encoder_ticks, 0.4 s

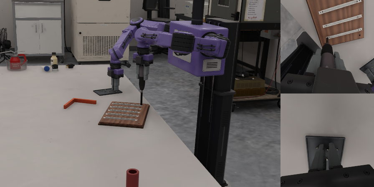R joints 103 74 54 123 -77 -81 52, 396 -301 23, 0 0 -100, -35 94 0, 12. L joints 101 29 84 119 67 103 -88, 366 26 172, 0 0 -100, 57 -82 0, 32. Torso joints 700. Base. Camera 1130 1771 667, -38 -88 -29, -92 39 4
3218,2886,2660,3443,1167,1132,2645,12,3203,2375,3005,3403,2808,3216,1050,32,700,0,0,2048

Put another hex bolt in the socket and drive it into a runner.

3210,2890,2652,3444,1151,1144,2642,12,3203,2377,3006,3404,2810,3217,1049,22,701,0,0,2048
